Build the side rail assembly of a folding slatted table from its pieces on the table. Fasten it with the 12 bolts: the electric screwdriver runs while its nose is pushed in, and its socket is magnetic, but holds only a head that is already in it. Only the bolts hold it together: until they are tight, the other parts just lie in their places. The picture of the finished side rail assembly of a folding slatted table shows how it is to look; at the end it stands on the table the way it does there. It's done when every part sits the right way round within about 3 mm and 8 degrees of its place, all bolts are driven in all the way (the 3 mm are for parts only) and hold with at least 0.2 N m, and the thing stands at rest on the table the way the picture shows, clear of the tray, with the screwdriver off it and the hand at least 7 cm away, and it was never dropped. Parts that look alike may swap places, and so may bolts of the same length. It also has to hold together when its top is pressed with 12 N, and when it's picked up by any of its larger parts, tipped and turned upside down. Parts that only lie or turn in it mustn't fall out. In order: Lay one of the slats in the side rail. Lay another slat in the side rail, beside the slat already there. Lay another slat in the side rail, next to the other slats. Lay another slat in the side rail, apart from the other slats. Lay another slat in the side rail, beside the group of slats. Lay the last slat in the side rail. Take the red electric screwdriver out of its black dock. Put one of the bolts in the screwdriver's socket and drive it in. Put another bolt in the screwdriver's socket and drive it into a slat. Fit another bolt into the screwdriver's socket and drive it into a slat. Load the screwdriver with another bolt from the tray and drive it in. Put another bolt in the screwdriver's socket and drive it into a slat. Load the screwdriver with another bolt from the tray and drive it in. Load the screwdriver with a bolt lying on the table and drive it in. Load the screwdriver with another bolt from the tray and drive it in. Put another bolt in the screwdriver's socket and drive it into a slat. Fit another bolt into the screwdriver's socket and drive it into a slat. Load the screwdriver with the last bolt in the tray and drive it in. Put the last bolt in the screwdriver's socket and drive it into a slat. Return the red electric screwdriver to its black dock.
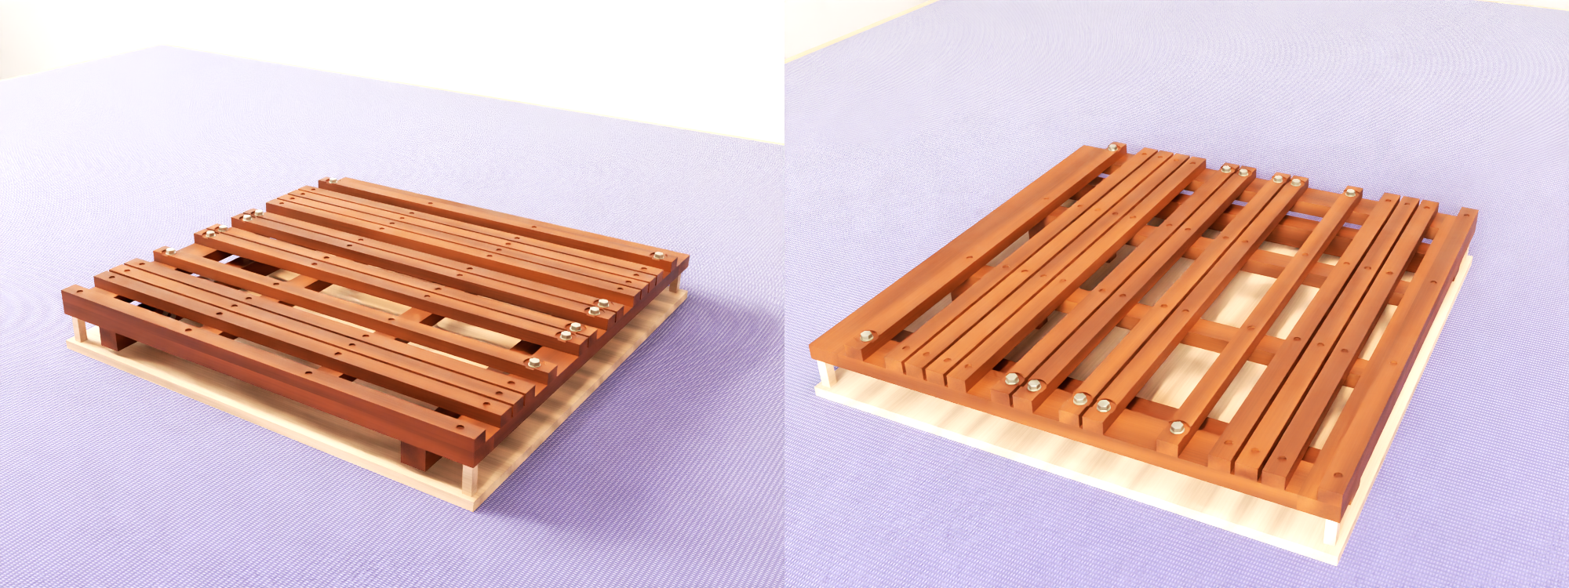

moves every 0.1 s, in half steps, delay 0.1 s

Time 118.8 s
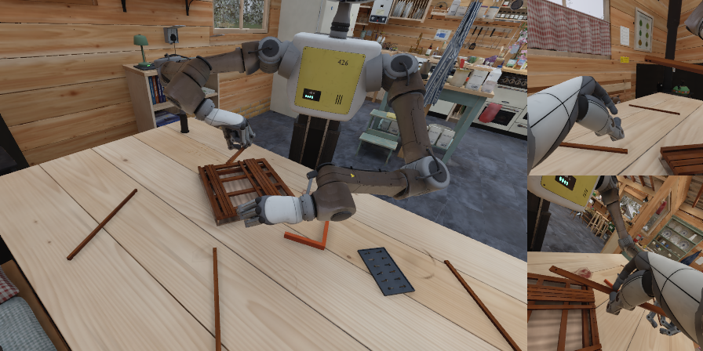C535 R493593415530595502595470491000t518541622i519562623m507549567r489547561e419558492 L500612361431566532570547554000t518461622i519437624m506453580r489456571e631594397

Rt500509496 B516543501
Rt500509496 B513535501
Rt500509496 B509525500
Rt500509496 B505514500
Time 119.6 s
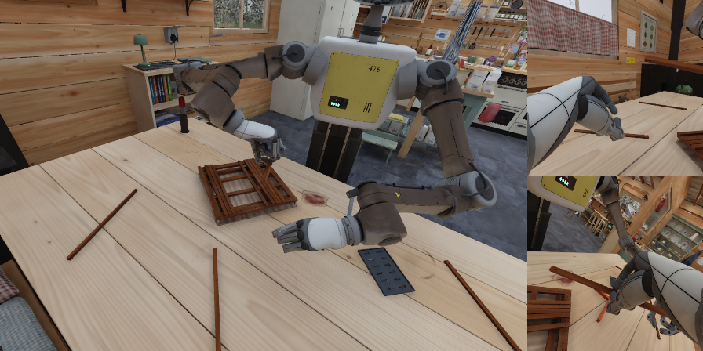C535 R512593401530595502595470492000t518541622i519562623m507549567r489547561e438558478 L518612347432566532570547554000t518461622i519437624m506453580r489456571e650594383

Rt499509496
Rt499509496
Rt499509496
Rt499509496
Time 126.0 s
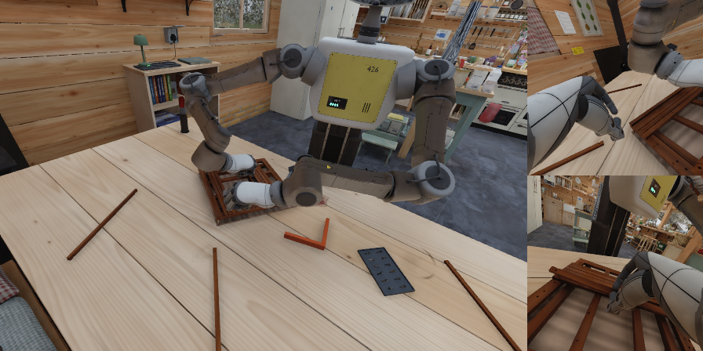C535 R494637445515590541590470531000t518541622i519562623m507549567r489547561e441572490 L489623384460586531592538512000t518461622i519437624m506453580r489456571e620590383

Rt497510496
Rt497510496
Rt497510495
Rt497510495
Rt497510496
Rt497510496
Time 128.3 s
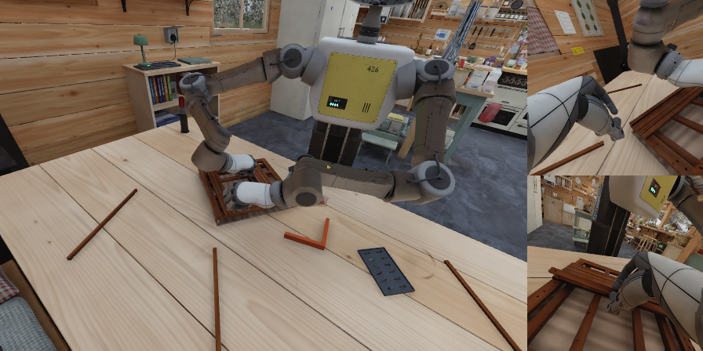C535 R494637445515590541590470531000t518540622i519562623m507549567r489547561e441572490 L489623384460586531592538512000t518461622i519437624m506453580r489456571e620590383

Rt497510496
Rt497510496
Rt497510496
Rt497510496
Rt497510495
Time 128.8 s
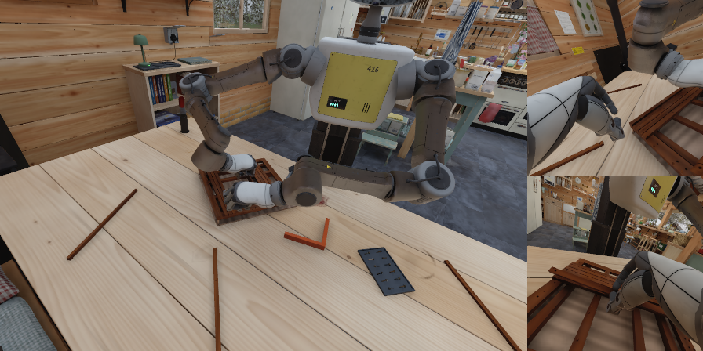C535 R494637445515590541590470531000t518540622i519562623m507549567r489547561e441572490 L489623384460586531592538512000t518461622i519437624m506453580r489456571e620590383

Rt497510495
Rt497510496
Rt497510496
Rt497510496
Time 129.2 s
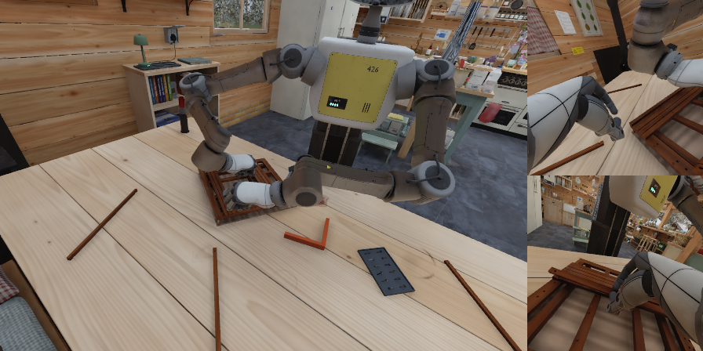C535 R494637445515590541590470531000t518540622i519562623m507549567r489547561e441572490 L489623384460586531592538512000t518461622i519437624m506453580r489456571e620590383

Rt497510496
Rt497510496
Rt497510496
Rt497510496
Rt497510496
Rt497510495
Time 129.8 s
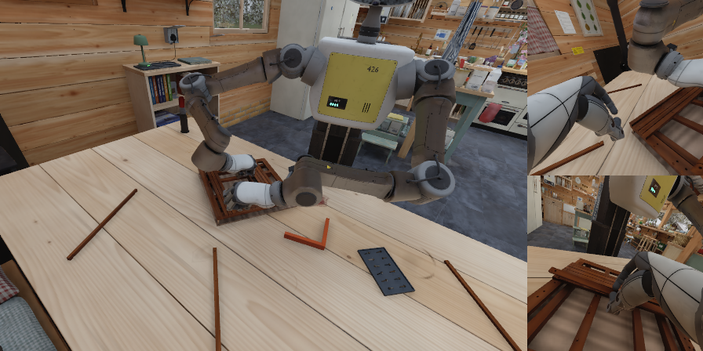C535 R494637445515590541590470531000t518540622i519562623m507549567r489547561e441572490 L489623384460586531592538512000t518461622i519437624m506453580r489456571e620590383

Rt497510495
Rt497510496
Rt497510496
Rt497510496
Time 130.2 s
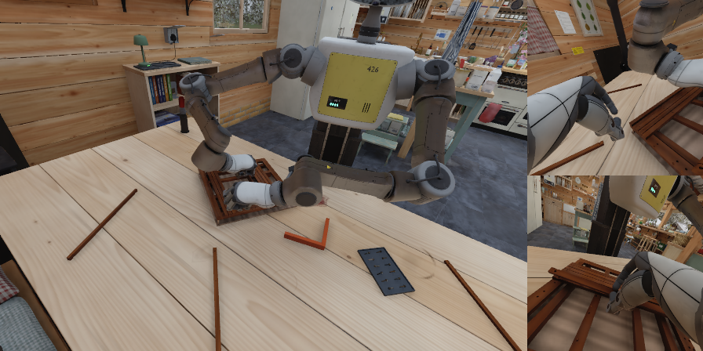C535 R494637445515590541590470531000t518540622i519562623m507549567r489547561e441572490 L489623384460586531592538512000t518461622i519437624m506453580r489456571e620590383

R502500501499498502500t497510496
R503506499500492504500t497510496
R504512500499490506500t497510496
R504514500t497510496
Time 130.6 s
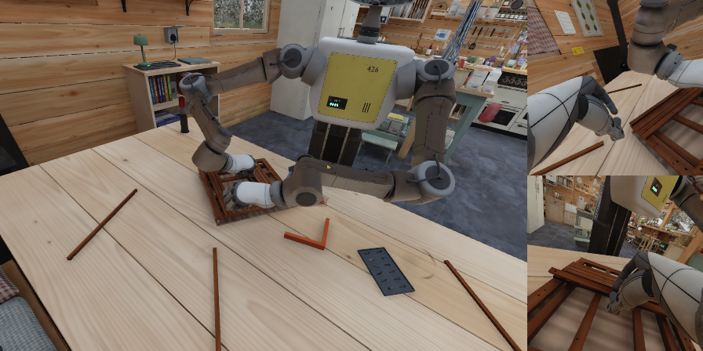C535 R494638445512590542589472535000t518540622i519562623m507549567r489547561e441573489 L489623384460586531592538512000t518461622i519437624m506453580r489456571e620590383

R502510501t497510496
R502508501t497510496
R502506501t497510495
R502506501t497510495
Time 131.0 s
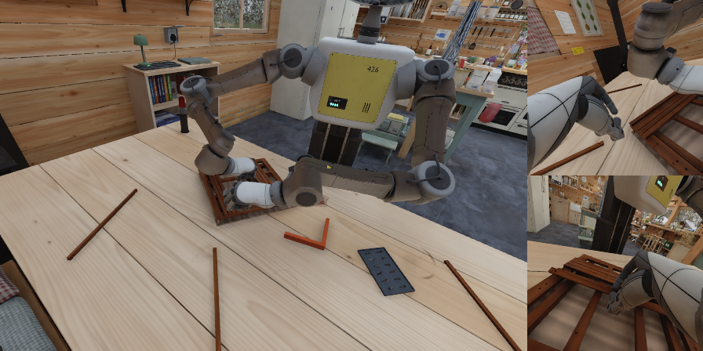C535 R494640445511590541589473536000t518540622i519562623m507549567r489547561e442575488 L489623384460586531592538512000t518461622i519437624m506453580r489456571e620590383

R502504501t497510496
R503502502t497510496
R503502502t497510496
R502502501t497510496
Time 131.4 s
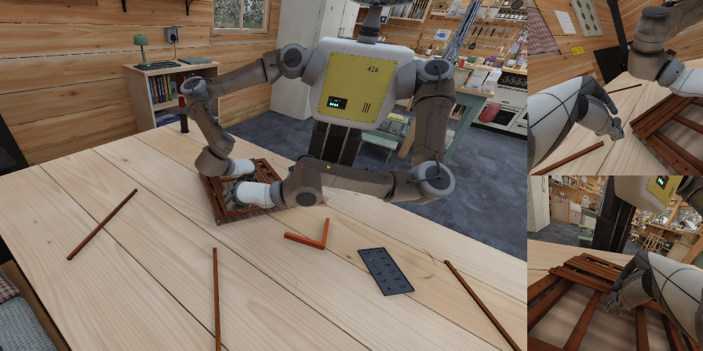C535 R494641445511590541589473536000t518540622i519562623m507549567r489547561e442575488 L489623384460586531592538512000t518461622i519437624m506453580r489456571e620590383

Rt497510496
R502500501t497510496
R502502501t497510496
Rt497510496
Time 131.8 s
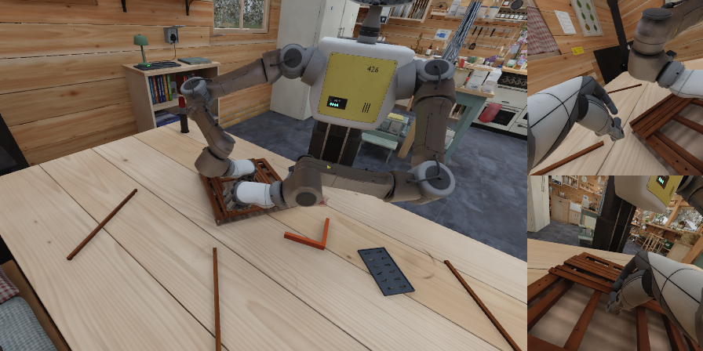C535 R494642445511590541589473536000t518540622i519562623m507549567r489547561e442576488 L489623384460586531592538512000t518461622i519437624m506453580r489456571e620590383

Rt497509496
Rt497509496
Rt497509496
Rt497509496
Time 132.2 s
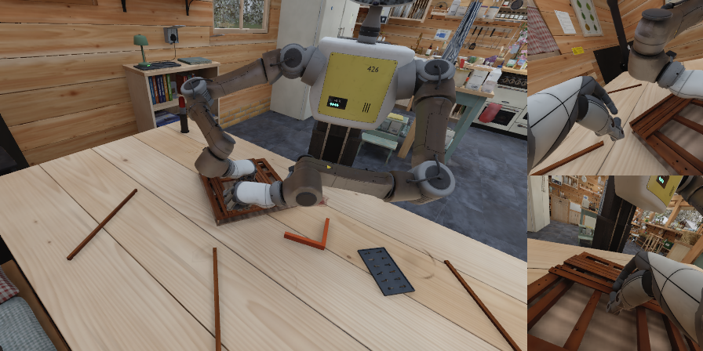C535 R494642445511590541589473536000t518541622i519562623m507549567r489547561e442576488 L489623384460586531592538512000t518461622i519437624m506453580r489456571e620590383

Rt496509496
Rt496509496
Rt496509496
Rt496509496
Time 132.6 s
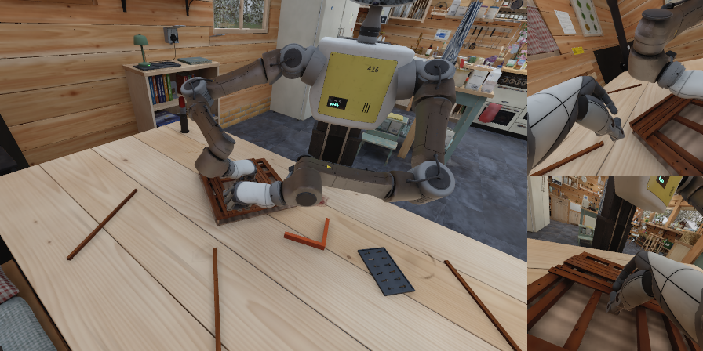C535 R494642445511590541589473536000t518541622i519562623m507549567r489547561e442576488 L489623384460586531592538512000t518461622i519437624m506453580r489456571e620590383

Rt496509496
Rt496509496
Rt496509496
Rt496509497
Rt496509497
Rt496509497
Rt496509496
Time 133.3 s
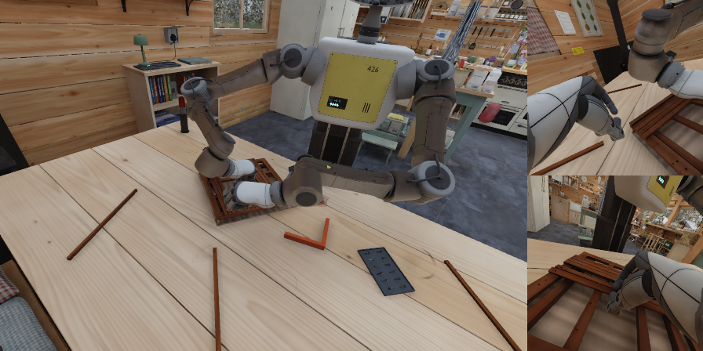C535 R494642445511590541589473536000t518541622i519562623m507549567r489547561e442576488 L489623384460586531592538512000t518461622i519437624m506453580r489456571e620590383

Rt496509496
Rt496509496
Rt496509496
Rt496509496
Rt496509497
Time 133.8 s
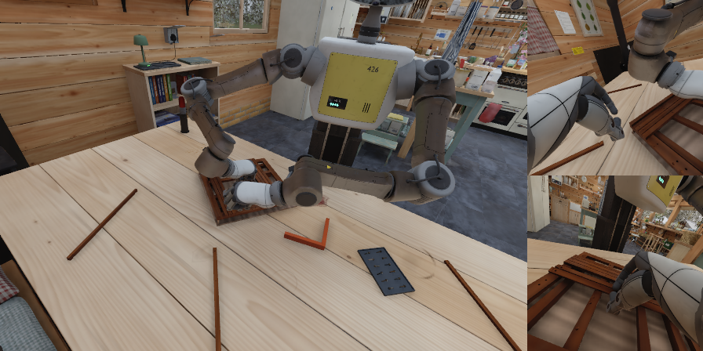C535 R494642445511590541589473536000t518541622i519562623m507549567r489547561e442576488 L489623384460586531592538512000t518461622i519437624m506453580r489456571e620590383

Rt496509497
Rt496509496
Rt496509496
Rt496509496
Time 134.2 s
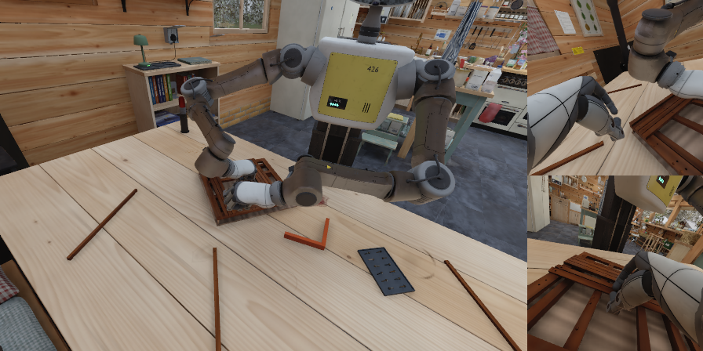C535 R494642445511590541589473536000t518541622i519562623m507549567r489547561e442576488 L489623384460586531592538512000t518461622i519437624m506453580r489456571e620590383

Rt496509496
Rt496509496
Rt496509496
Rt496509497
Rt496509497
Rt496509496
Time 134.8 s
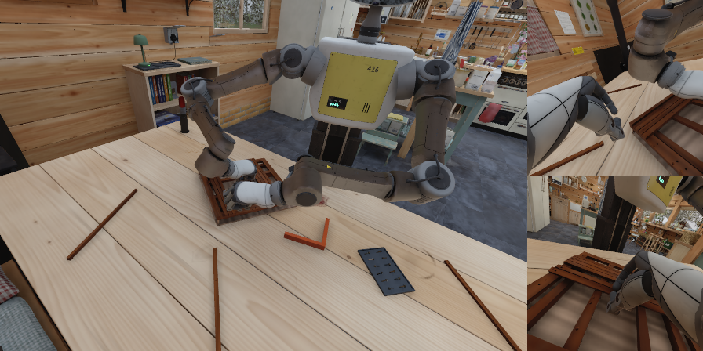C535 R494642445511590541589473536000t518541622i519562623m507549567r489547561e442576488 L489623384460586531592538512000t518461622i519437624m506453580r489456571e620590383

R503500502500502500500t496509496
Rt496509496
Rt496509497
R502502501t496509497
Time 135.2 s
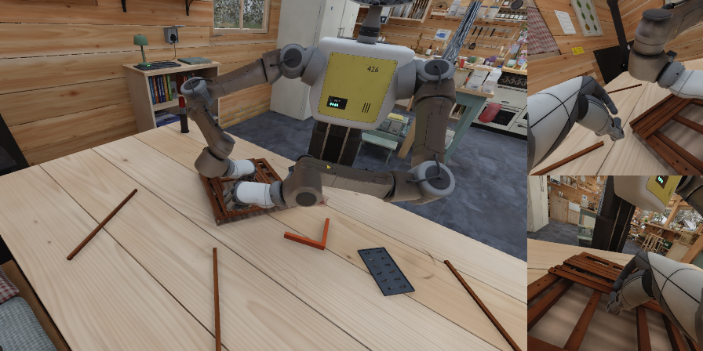C535 R494642445511590541590473535000t518540622i519562623m507549567r489547561e442576488 L489623384460586531592538512000t518461622i519437624m506453580r489456571e620590383

Rt496509497
Rt496509496
Rt496509496
Rt496509496
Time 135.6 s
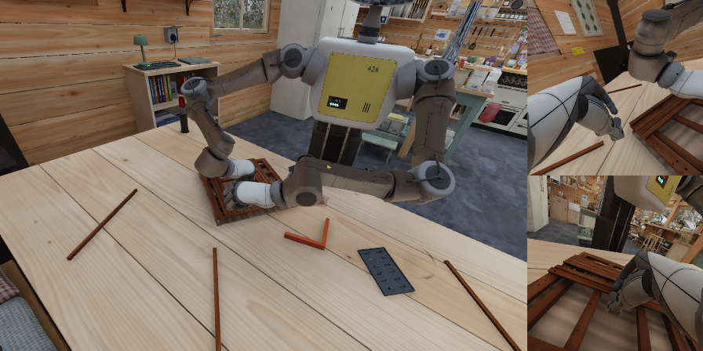C535 R494642445511590541590473535000t518541622i519562623m507549567r489547561e442576488 L489623384460586531592538512000t518461622i519437624m506453580r489456571e620590383

Rt496509497i502491495
Rt496509497
R503500502t501509497i502492496
Rt500508497
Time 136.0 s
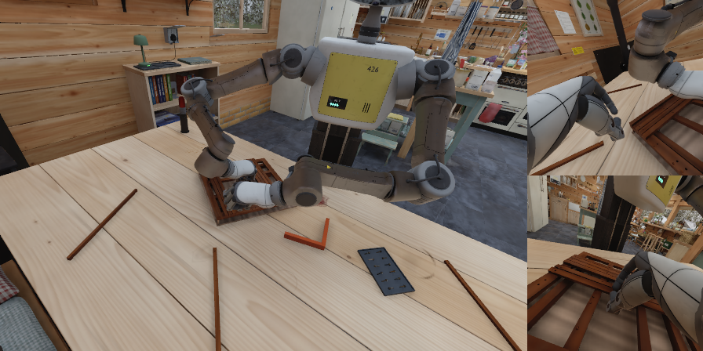C535 R494642445511590541590473535000t518542621i520562623m507549567r489547561e442576488 L489623384460586531592538512000t518461622i519437624m507453580r489456571e620590383

Rt501508497
Rt501508497i501491496
Rt501508497
Rt501508497
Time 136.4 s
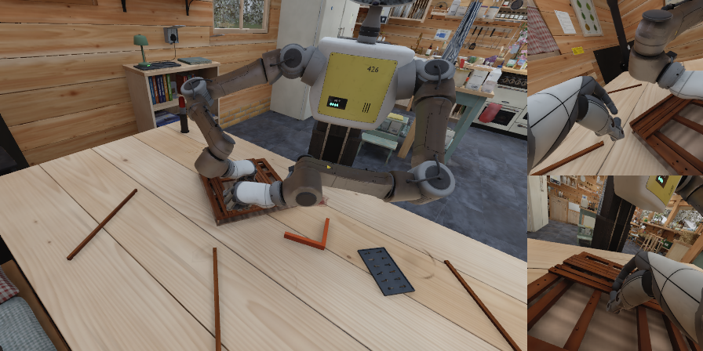C535 R494642445511590541590473535000t518542622i520561623m507549567r489547561e442576488 L489623384460586531592538512000t518461622i519437624m506453580r489456571e620590383

Rt501508497
Rt501508497
Rt501508497
Rt501508497
Rt501508497
Rt501508497
Rt501508497
Rt501508497
Rt501508497
Rt501508497
Rt501508497
Rt501508497
Rt501508497
Rt501508497
Rt501508497
Rt501508497
Rt501508497
Rt501508497
Rt501508497
Rt501508497
Rt501508497
Rt501508497
Rt501508497
Rt501508497
R502496501t501508497
Rt501508497
R504496500t501508497
R504498500t501508497
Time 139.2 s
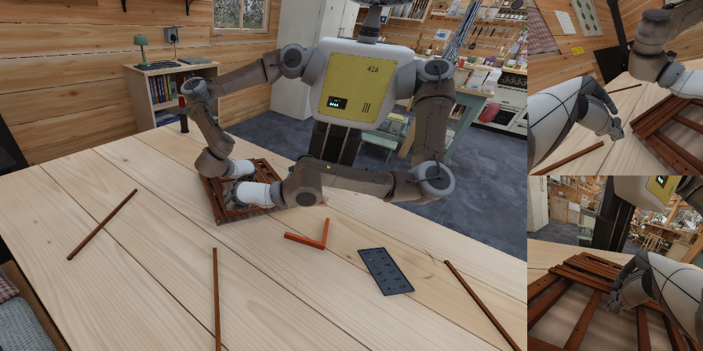C535 R494642445511590541590473535000t518542622i520561623m507549567r489547561e442576488 L489623384460586531592538512000t518461622i519437624m506453580r489456571e620590383

Rt501509497
Rt501509497
R501498503t501508497
R500500504t501508496
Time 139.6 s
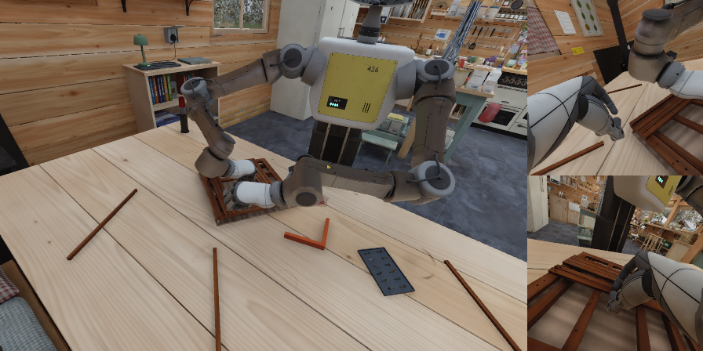C535 R495642445511590541590473535000t518542622i520561624m507549567r489547561e442576488 L489623384460586531592538512000t518461622i519437624m506453580r489456571e620590383

R499500502t501508496
Rt501508496
Rt501508497
R503500499t501508497
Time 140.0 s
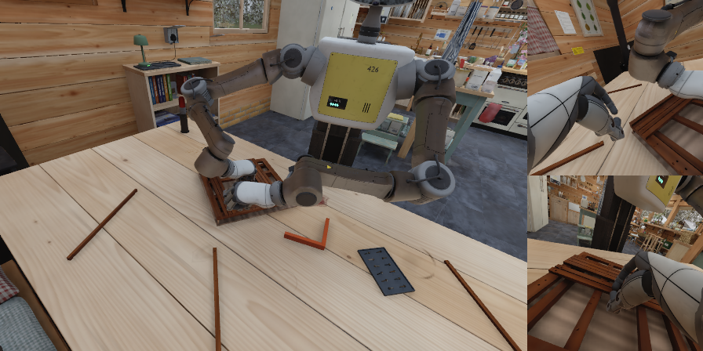C535 R494642445511590541590473535000t518542622i520561624m507549567r489547561e442576489 L489623384460586531592538512000t518461622i519437624m506453580r489456571e620590383

Rt501508497
R503500502t501508497
Rt501508497
Rt501508497
Rt501508497
Rt501508497
Rt501508497
Rt501508497
Rt501508497
Rt501508497
Rt501508497
Rt501508497
Rt501508497
Rt501508497
Rt501508497
Rt501508497
Rt501508497
Rt501508497
Rt501508497
Rt501508497
Rt501508497
Rt501508497
Rt501508497
Rt501508497
Rt501508497
Rt501508497
Rt501508497
Rt501508497
Rt501508497
Rt501508497
Rt501508497
R502498501500502500500t501507497i501493496
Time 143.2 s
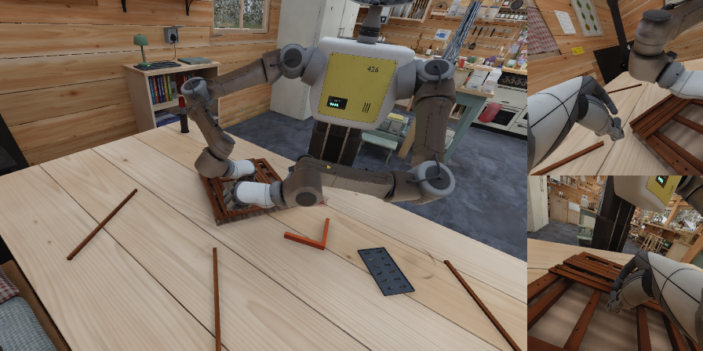C535 R494642445511590541590473535000t518542622i520561624m507549567r489547561e442576488 L489623384460586531592538512000t518461622i519437624m506453580r489456571e620590383

Rt500502499i500497499
Rt500499500i500501500
hold
Rt500499500
